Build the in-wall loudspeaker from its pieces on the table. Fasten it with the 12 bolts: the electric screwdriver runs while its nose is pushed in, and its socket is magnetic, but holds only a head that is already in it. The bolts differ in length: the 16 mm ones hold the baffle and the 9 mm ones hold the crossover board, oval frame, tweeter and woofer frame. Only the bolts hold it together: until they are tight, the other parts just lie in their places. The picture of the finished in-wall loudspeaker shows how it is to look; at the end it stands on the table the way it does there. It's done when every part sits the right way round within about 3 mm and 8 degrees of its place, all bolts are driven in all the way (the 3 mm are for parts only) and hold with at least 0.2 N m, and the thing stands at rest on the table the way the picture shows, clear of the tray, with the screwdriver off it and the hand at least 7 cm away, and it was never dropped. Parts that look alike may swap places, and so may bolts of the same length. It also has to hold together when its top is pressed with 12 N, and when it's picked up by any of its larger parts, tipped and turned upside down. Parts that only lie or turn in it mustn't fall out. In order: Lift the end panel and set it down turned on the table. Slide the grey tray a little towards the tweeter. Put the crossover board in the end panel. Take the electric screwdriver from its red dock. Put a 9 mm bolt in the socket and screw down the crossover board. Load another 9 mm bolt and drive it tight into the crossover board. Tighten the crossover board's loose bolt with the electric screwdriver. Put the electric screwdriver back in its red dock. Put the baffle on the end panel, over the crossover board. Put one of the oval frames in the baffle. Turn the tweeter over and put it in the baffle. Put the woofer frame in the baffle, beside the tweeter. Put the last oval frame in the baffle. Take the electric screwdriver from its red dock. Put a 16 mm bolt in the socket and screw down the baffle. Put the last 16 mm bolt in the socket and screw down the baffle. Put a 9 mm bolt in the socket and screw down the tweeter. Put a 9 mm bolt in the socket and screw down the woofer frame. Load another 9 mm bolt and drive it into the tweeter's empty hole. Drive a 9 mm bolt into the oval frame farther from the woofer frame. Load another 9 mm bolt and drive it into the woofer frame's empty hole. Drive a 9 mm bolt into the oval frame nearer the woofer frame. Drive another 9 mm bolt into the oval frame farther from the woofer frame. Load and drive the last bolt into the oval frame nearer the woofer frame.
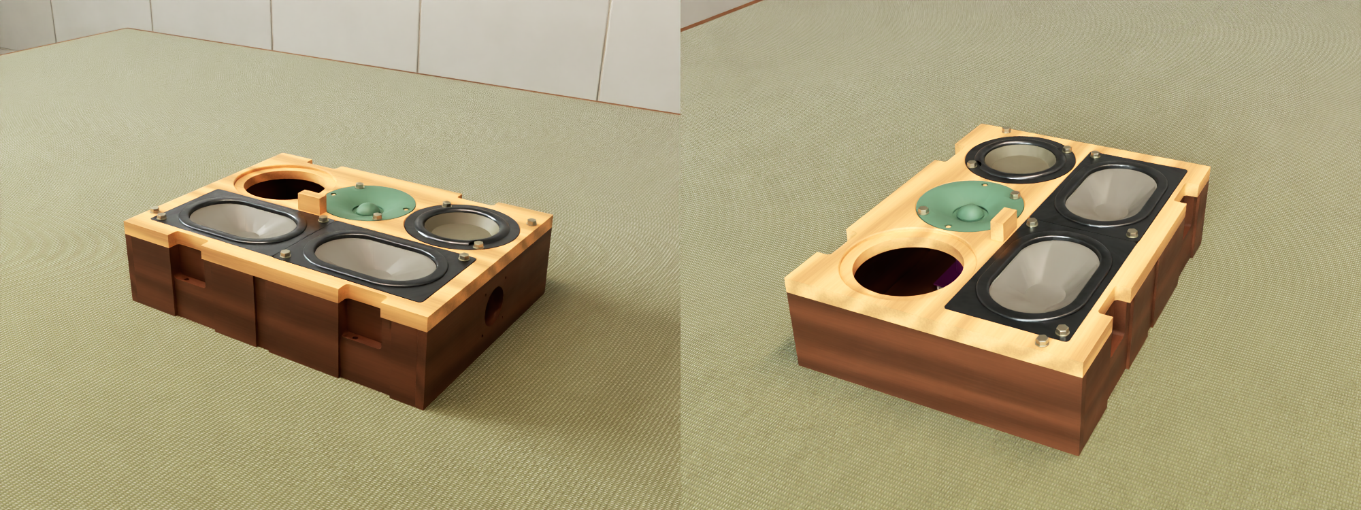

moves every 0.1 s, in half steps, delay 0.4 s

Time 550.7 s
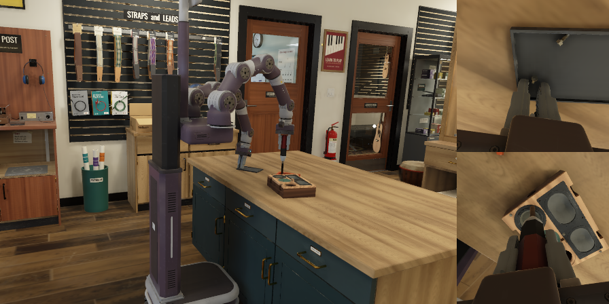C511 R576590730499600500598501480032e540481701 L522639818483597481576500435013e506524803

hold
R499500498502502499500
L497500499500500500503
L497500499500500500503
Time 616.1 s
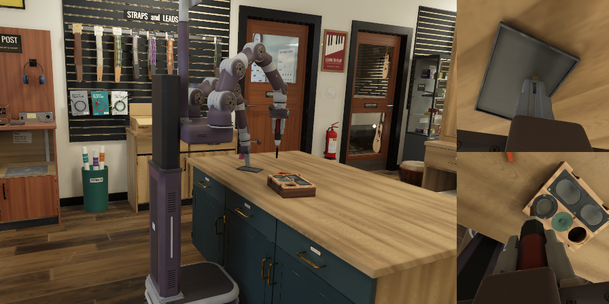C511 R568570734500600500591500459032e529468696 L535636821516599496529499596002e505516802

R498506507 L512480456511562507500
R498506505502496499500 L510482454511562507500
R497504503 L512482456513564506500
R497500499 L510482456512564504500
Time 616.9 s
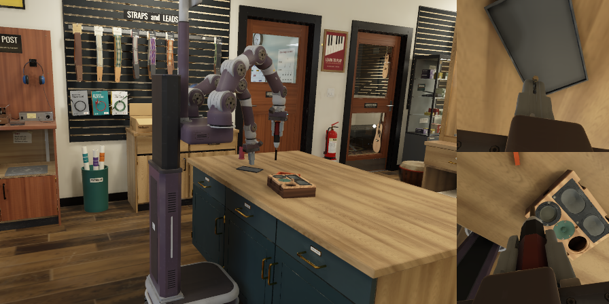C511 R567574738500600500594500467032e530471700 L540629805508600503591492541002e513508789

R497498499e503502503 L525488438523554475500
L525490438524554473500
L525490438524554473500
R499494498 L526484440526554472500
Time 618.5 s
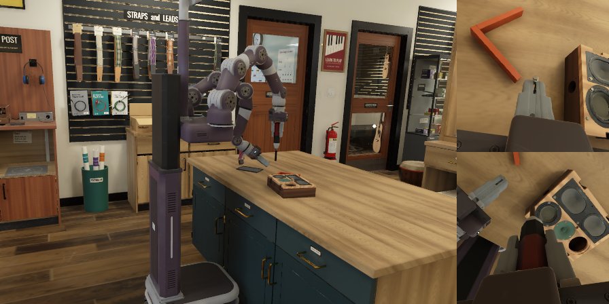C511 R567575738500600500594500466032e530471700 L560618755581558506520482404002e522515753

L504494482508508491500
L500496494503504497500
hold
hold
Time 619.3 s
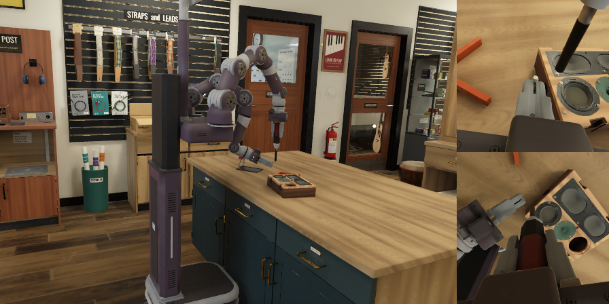C511 R567575738500600500594500466032e530471701 L564616744591541497497500400002e521524746

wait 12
R496496506500506500500
R494496515498516501500
R491498524499526503500
R490500527501530502500
R491500522500528500500
R493498517500520500500
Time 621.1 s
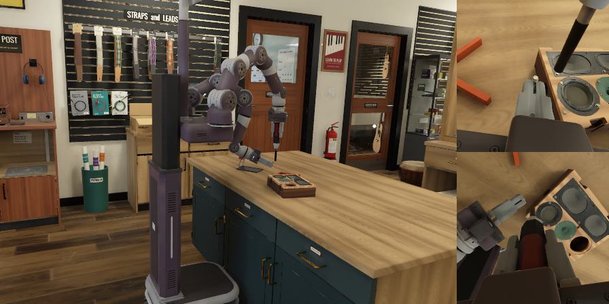C511 R567575738500600500594500465032e530471701 L564616744591541497497500400002e521524746

R495498510500510500500
R497500503500504500500 L497496499
hold
hold
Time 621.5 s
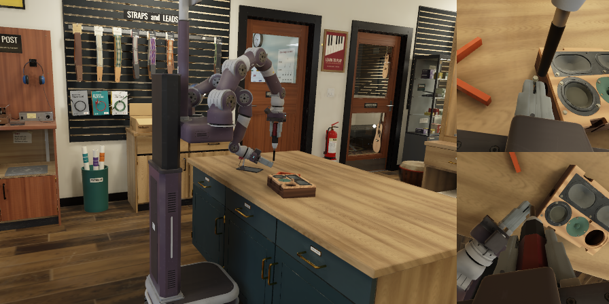C511 R565576744499600499584500446032e530473704 L564616744591541497497500400002e521524746

hold
hold
hold
hold
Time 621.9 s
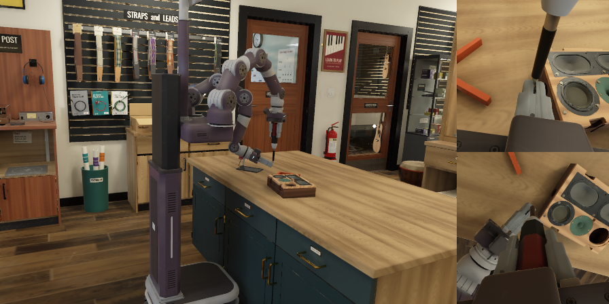C511 R565576744499600499582501443032e530474705 L564615744591541497497500400002e521524746

hold
hold
R497498499
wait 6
R497498499500502500500
R497500499
R498502501
R498500501
R497500499
hold
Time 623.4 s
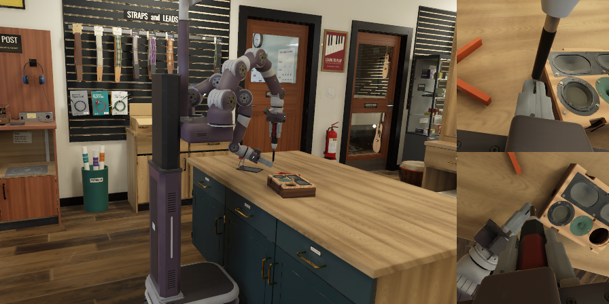C511 R565576744499600499582501443032e530474705 L564615744591541497497500400002e521524746

R497496499
hold
hold
hold
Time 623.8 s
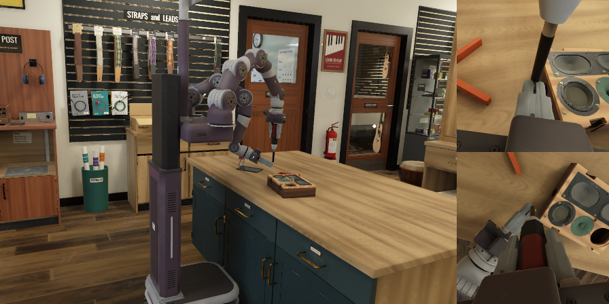C511 R565577745499600499582501443032e531475705 L564615744591541497497500400002e521524746

L499500498502500499515
L499500498502500499509
hold
hold
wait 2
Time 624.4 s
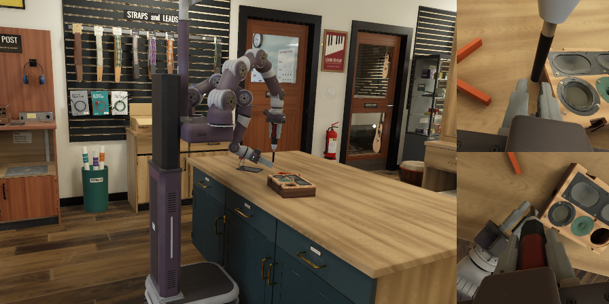C511 R565577745499600499582501443032e531475705 L564616744591541497497500400016e521524745

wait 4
R506492494500502500500 L492494501
R518488483500506500500 L484492503
R529492473502510499500 L477490520498494513500
R536500464501514497500 L475490544500488530500
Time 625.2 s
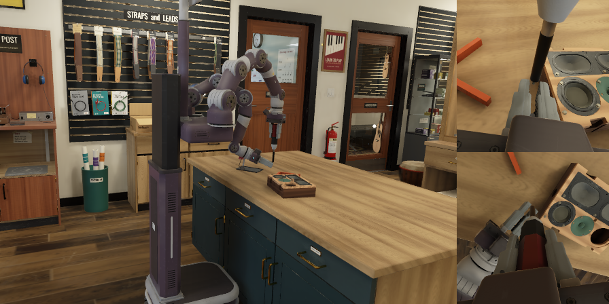C511 R565577744499600499582501443032e531475705 L564616744591541497497500400011e521524745

R545504459499516498500 L471488569498482543500
R550504455499518498500 L465486584497476552500
R554504454500518500500 L461484589494474557500
R557504449500520500500 L455482591491472560500
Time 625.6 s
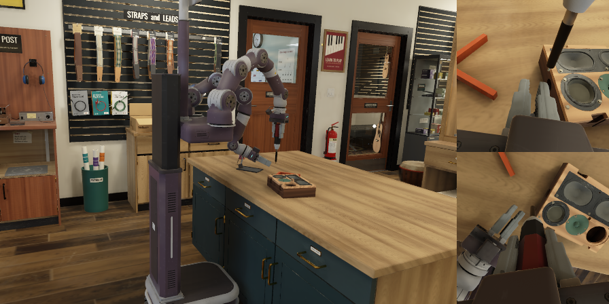C511 R570577741499600500579501439032e532474703 L561614747589547499499500400011e521521747

R558506448499520498500 L453480590487472561500
R558506448499518498500 L454480588485472560500
R557506449499518498500 L454478588482472559500
R553506452499518498500 L451476591481470557500e485464562
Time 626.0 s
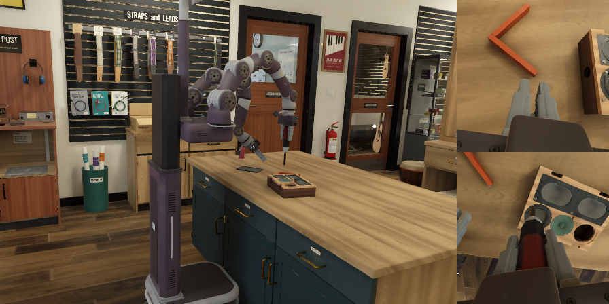C511 R581578731499600500570501429032e538476699 L554612765565575510516500401011e519502757

R545510459499514498500e530522481 L453474590482470546500
R536516469499510498500 L456472589484472533500e481490561
R523524475499508498500 L461476583489474523500
R518518483501506497500 L471474571493478515500
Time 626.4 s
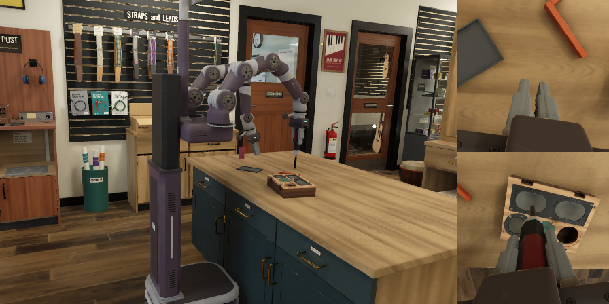C511 R593581721499600500560501420032e545479694 L545608783527596509535499406011e512486770

R505524490 L477486550495484510500
R501518497 L484486535498490507500
R497512499 L490492520
L494496506501498502500
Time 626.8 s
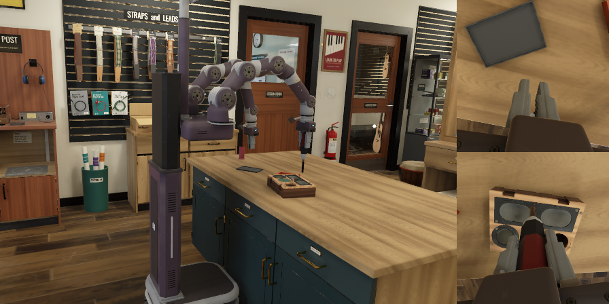C511 R600584715500600500554500416032e551483691 L538603799506600503551499414011e508483782

hold
hold
hold
hold
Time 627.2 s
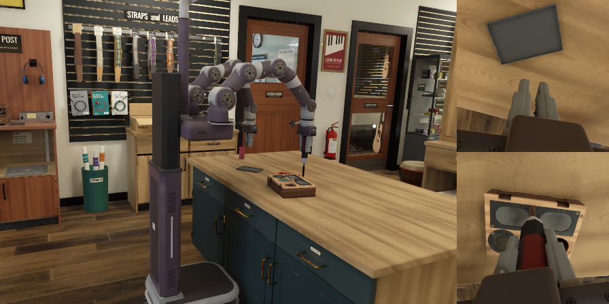C511 R601589714500600500553500415032e553486691 L534601807500600500558500418011e506483787

hold
hold
hold
hold
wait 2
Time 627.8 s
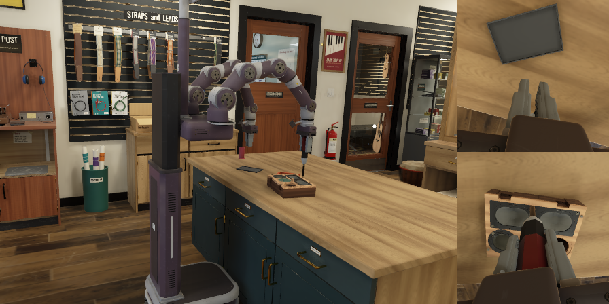C511 R601589714500600500553500415032e553486691 L534601807500600500558500419011e506483787

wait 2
R497496497
R494498496
R494498494
R494498496
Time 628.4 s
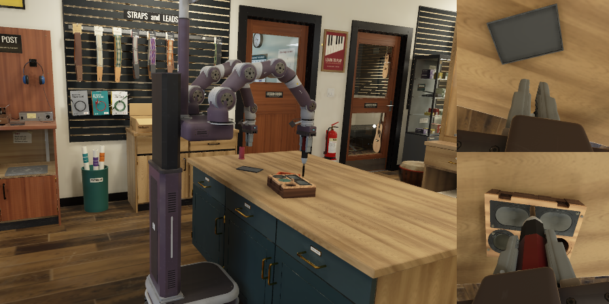C511 R601589714500600500553500415032e553486691 L534601807500600500558500419011e506483787

R497498497
R497500499
R497502499
R497502499
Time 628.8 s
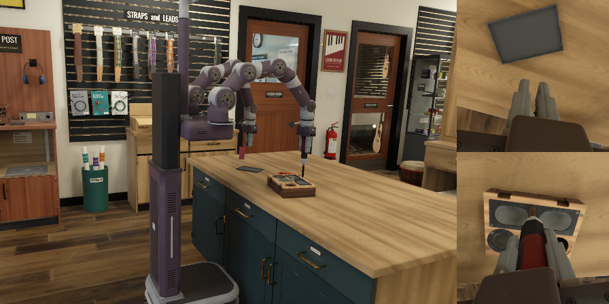C511 R601589713500600500553500415032e553486691 L534601807500600500558500419011e506483787

R497500499
hold
hold
hold
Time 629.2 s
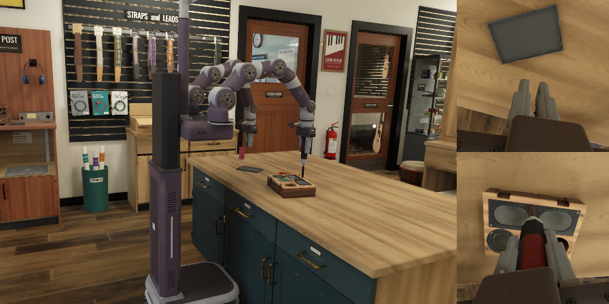C511 R600590713500600500553500415032e553486691 L534601807500600500558500419011e506483787

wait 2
R499498498
R499502498
R499504498
R497504499
R497504499
R497508499
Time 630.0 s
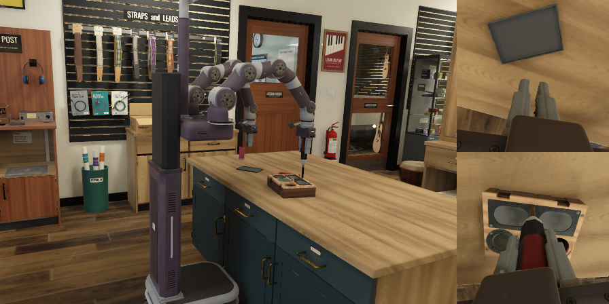C511 R600591713500600500553500415032e553487691 L534601807500600500558500419011e506483787

hold
hold
hold
hold
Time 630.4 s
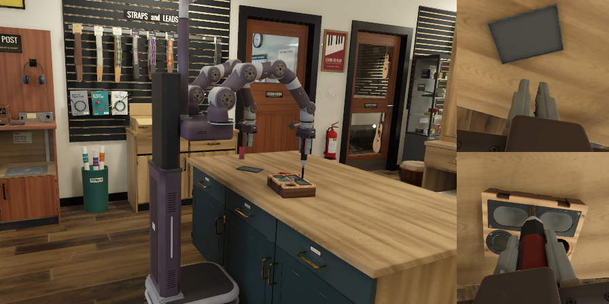C511 R600592713500600500553500415032e554487691 L534601807500600500558500419011e506483787

hold
R499504498
hold
R497506499
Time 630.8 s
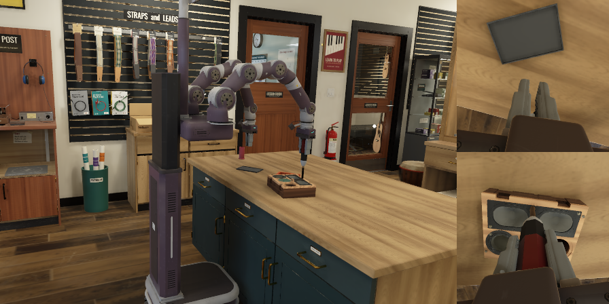C511 R600592713500600500553500415032e554488691 L534601807500600500558500419011e506483787

hold
hold
hold
hold
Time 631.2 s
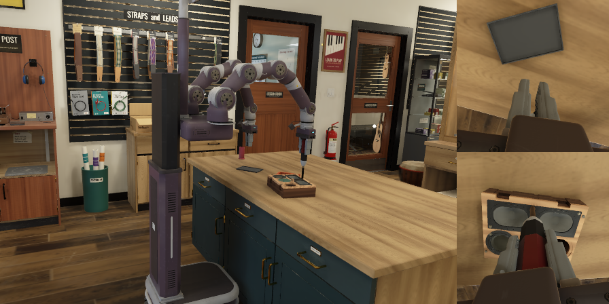C511 R600592713500600500553500415032e554488691 L534601807500600500558500419011e506483787

hold
R497506499
hold
hold
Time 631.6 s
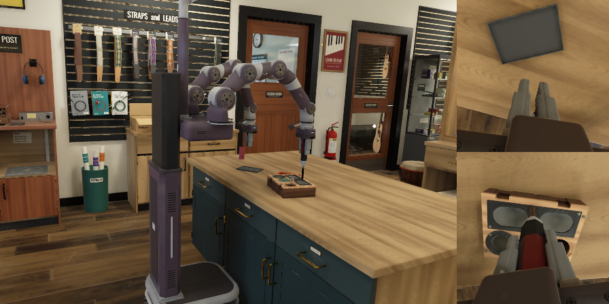C511 R600592713500600500553500415032e554488691 L534601807500600500558500419011e506483787

hold
R499506498
hold
hold
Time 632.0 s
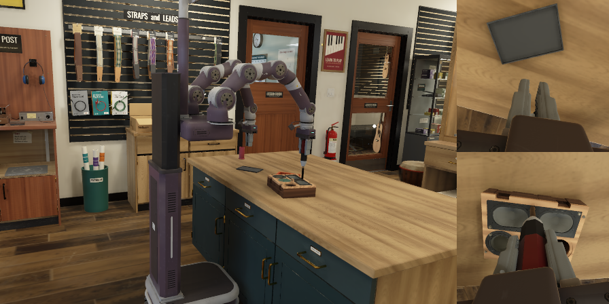C511 R600593713500600500553500415032e554488691 L534601807500600500558500419011e506483787

hold
hold
hold
R497506499
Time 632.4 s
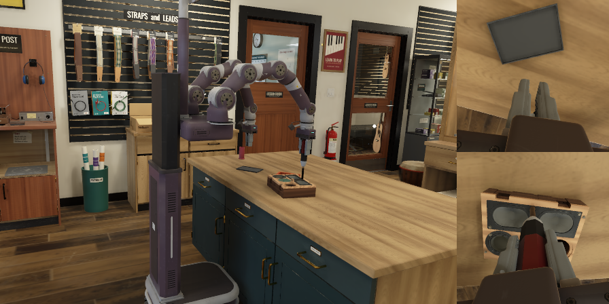C511 R600593713500600500553500415032e554488691 L534601807500600500558500419011e506483787

hold
hold
hold
hold
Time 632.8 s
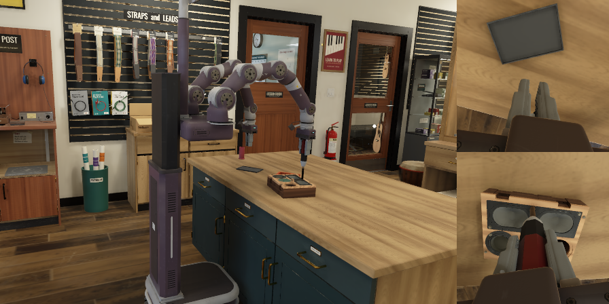C511 R600593713500600500553500415032e554488691 L534601807500600500558500419011e506483787

hold
hold
hold
hold
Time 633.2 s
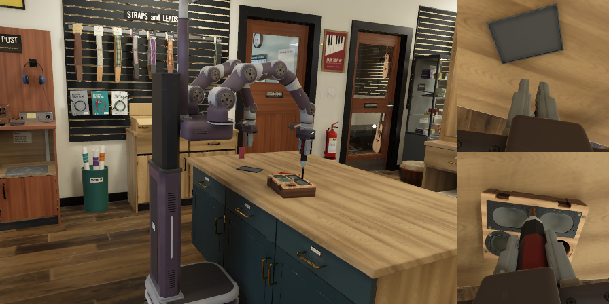C511 R600593713500600500553500415032e554488691 L534601807500600500558500419011e506483787

hold
hold
hold
hold
hold
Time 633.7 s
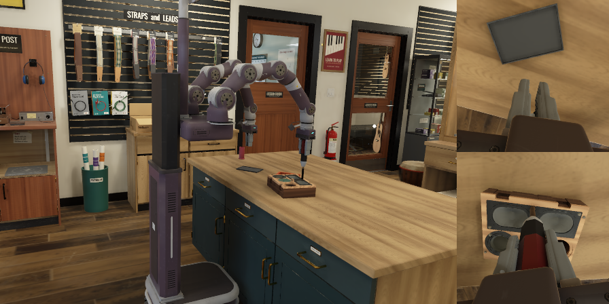C511 R600593713500600500553500415032e554488691 L534601807500600500558500419011e506483787

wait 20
R499498498
R499482498
R498462494500502500500
R494442483499506498500
R489438462499510498500
R483456432500518500500
R479478408501524502500
R478490398501528502500
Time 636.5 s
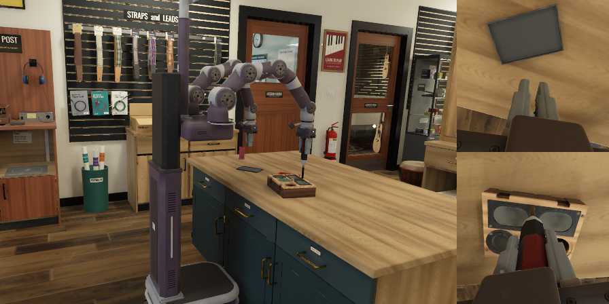C511 R601590713500600500553500415032e553486691 L534601807500600500558501419011e506483787

R479492395500530500500
R476494394498532501500
R476494394498532501500
R477492396498532501500
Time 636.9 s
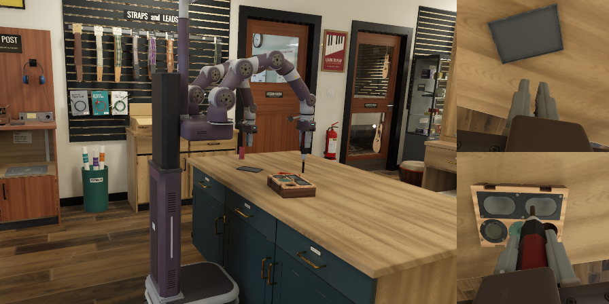C511 R598581701500600500543500410032e549477683 L534601807500600500558500419011e506483787

R478492398498534501500
R476494400498534501500
R479494408498532501500
R481494420498528501500
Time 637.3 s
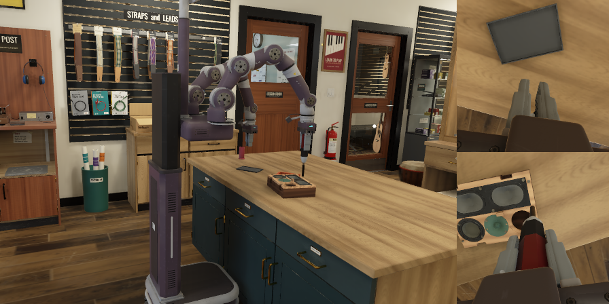C511 R593581679500600501521501402032e546471671 L534601807500600500558500419011e506483787

R485494437498522501500
R488494453500516500500
R492494469500512500500
R495496485
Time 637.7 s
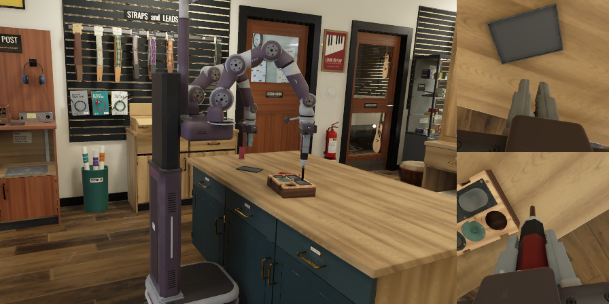C511 R589580659500600500498500400032e544469660 L534601807500600500558500419011e506483787

hold
hold
hold
B499501502
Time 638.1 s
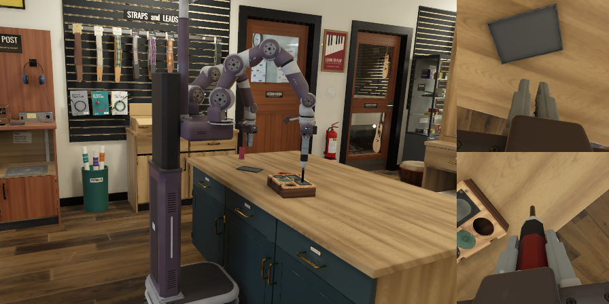C511 R587579648500600501485501401032e543468655 L534601807500600501558501419011e506483787

B495505512
B489511529
B482518546
B477523558
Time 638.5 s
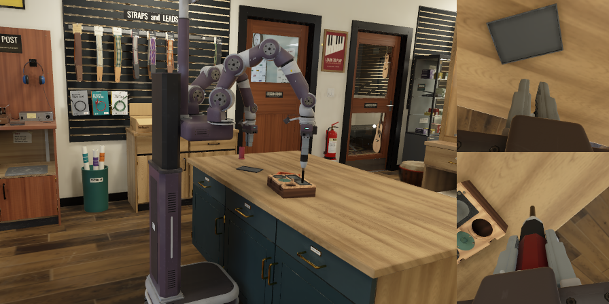C511 R587579648500600500484500401032e543468654 L534601807500600501558501419011e506483787

B474525563
B476523559
B481519547
B489512530
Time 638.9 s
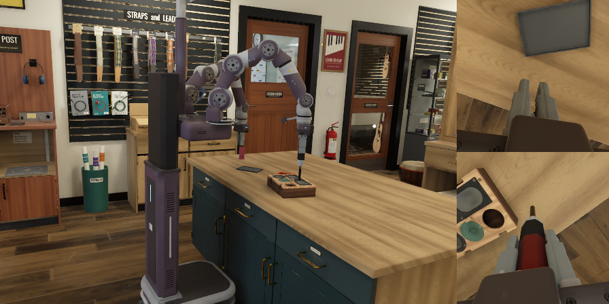C511 R584580662500600500494500400032e540468663 L517601816499600501565501424011e493483792

B495506515
B499506516
B500512531
B499518549
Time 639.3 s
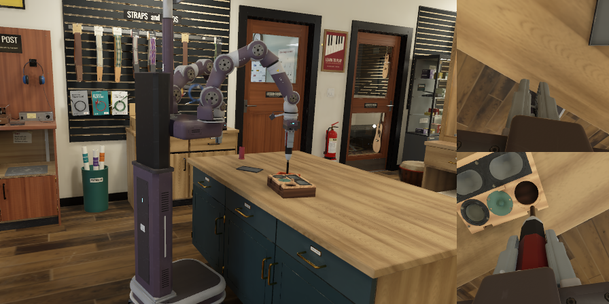C511 R575579685501600500508500400032e532468680 L486601827500600500576500435011e465483800

B497523559
B497525563
B498523558
B499518546
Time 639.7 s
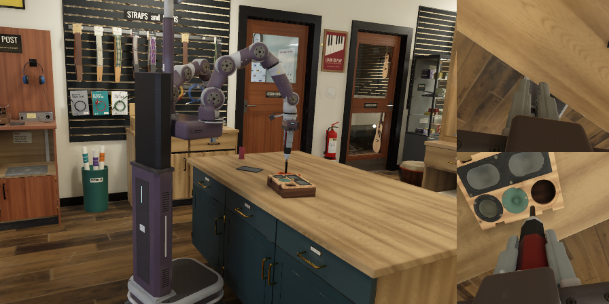C511 R575580698499600501516501401032e530468688 L474601832499600501581501441011e455483803

B499511529
B500505515
B502505516
B506509531
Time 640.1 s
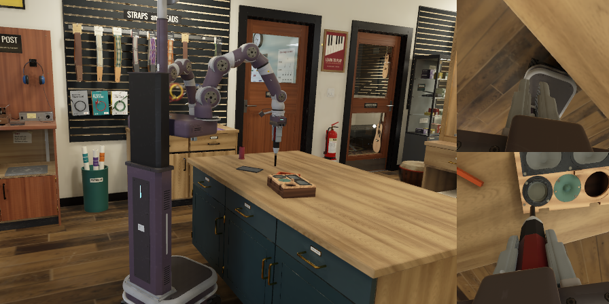C511 R565579726500600500531500405032e524468711 L445601843500600500589500454011e430483811

B509515548
B511519559
B511520562
B510518556
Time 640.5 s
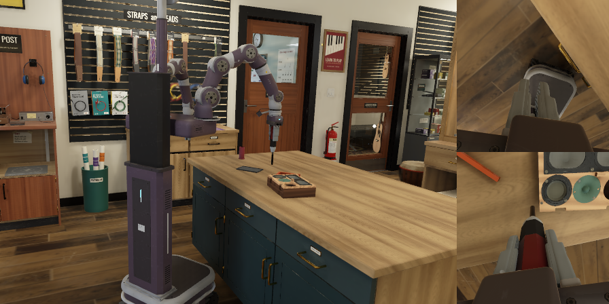C511 R562580738500600501539501408032e521468719 L433600845499600501592501461011e421483813

B508514545
R503496490 B505508527
B503503514
B505503518
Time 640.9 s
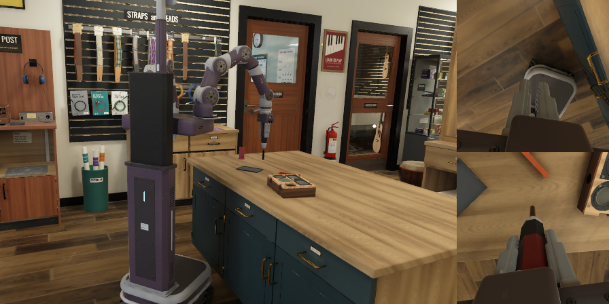C511 R551579769500600500554500416032e515468741 L406601854500600500597500477011e402483819

B511505534
B517508549
B521509559
B522510562
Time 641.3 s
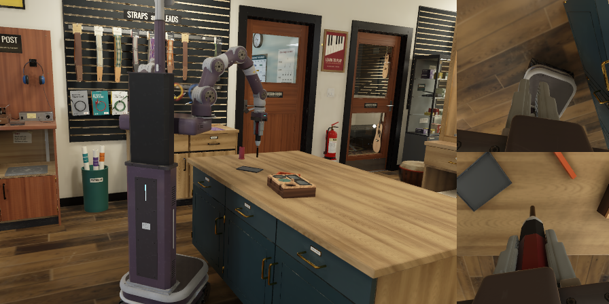C511 R545579781500600500560500420032e510468753 L394601854500600500599500485011e390483820

B519509556
B514507544
B508504526
B505501514
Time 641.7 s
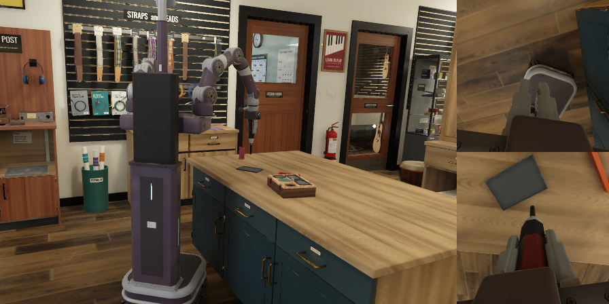C511 R537579803500600500569500428032e505468772 L378601857499600500600501497011e377483822

B508499518
B515497535
B522497551
B526497560
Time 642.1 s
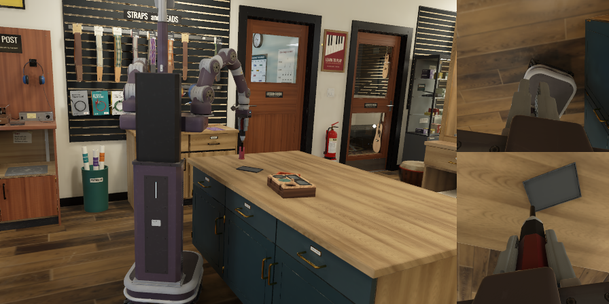C511 R524579825500600500578500438032e497468789 L359601857500600500599500510011e364483822

B526497561
B523497555
B518497542
B510498524
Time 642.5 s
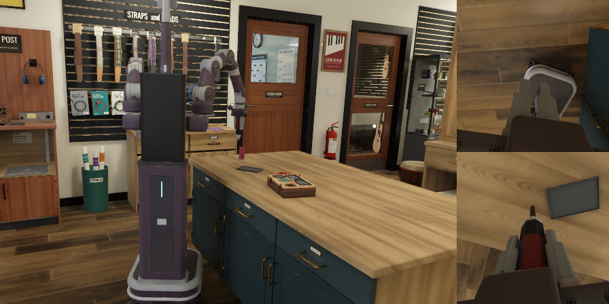C511 R516579843500600500585501447032e493468802 L348601857499600500598501521011e357483823

B505497514
B508493520
B516485537
B523479552
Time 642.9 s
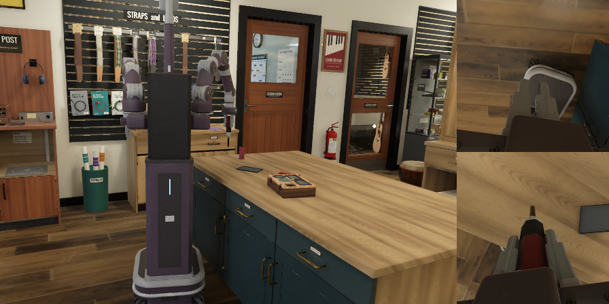C511 R501579865500600500591500459032e484468822 L333601855500600500594500535011e347483822

B527476561
B527476561
B524479554
B517484541
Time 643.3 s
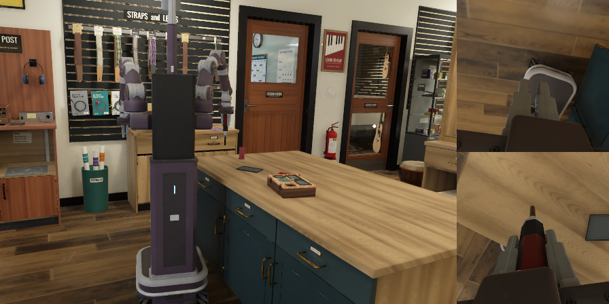C511 R495579875500600501594500467032e481468831 L328600852500600500591500543011e344483822

B509491522
hold
hold
hold
